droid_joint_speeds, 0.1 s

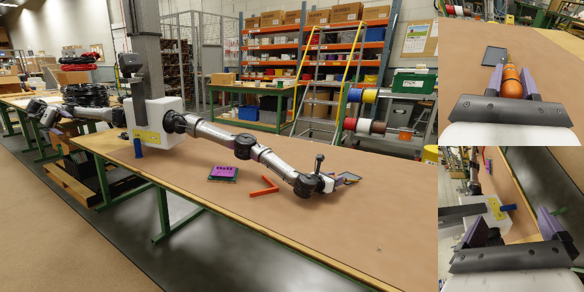R joints 102 80 -84 117 -26 77 5, 365 -279 234, -20 84 -50, 44 -38 -82, 92. L joints 5 81 -18 28 10 -82 -76, 61 998 59, -81 58 -8, 58 81 1, 31. Torso joints 115. Base. Camera 1054 981 537, -83 -44 -35, -46 89 -2

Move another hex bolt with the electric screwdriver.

[0.00, 0.01, 0.00, 0.00, 0.00, 0.01, 0.00, 0.02, -0.17, 0.04, 0.03, 0.07, 0.13, -0.03, 0.05, 1.00, 0.000, 0.000, 0.000, 0.00]
